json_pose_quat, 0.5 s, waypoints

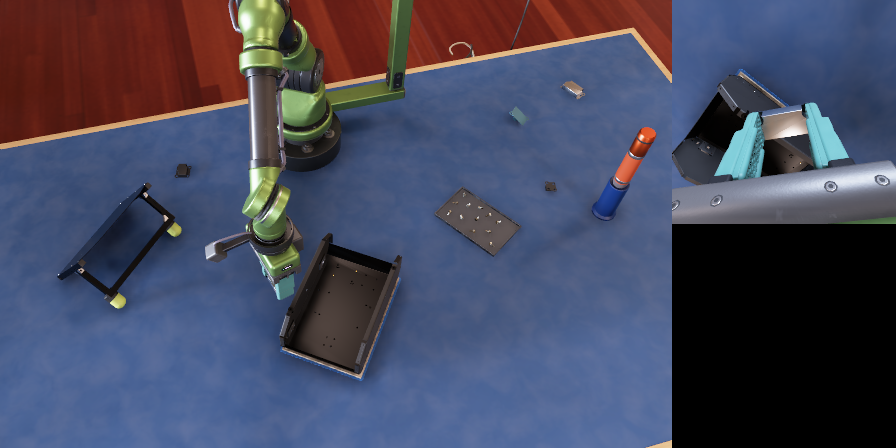R 402 -131 129, 0 0 -100, -97 -26 0, 43. Camera 962 -178 1086, -55 15 -82, 26 97 0
{"arm": {"position": [0.402, -0.131, 0.129], "rotation": [0.001, -0.794, 0.608, -0.001], "gripper": 0.043}}

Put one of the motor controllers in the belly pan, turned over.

{"arm": {"position": [0.416, -0.036, 0.153], "rotation": [0.001, -0.579, 0.815, 0.002], "gripper": 0.037}}
